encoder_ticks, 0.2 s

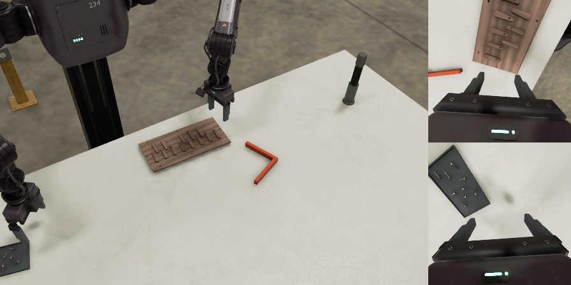R joints 93 59 -114 87 -66 2 65, 500 -369 71, 2 1 -100, -80 60 -2, 110. L joints 103 71 -122 115 -70 -5 52, 390 328 93, 0 0 -100, -98 -17 0, 68. Torso joints 720. Base. Camera 1350 -249 1148, -59 34 -74, 50 86 0
3106,2714,746,3033,1292,2074,2791,110,3220,2860,660,3360,1248,1994,2639,68,720,0,0,2048

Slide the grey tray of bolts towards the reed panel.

3114,2705,724,2921,1292,2127,2577,110,3219,2859,660,3359,1249,1994,2639,68,720,0,0,2048
